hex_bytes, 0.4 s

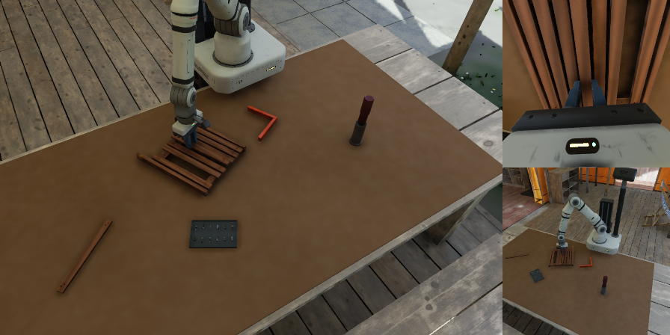R -211 1041 942, 1 100 0, -53 1 -85, 20. Base. Camera 1849, 0 78 62, 100 -1 0

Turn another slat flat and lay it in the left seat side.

809806863800800800DDE800800800
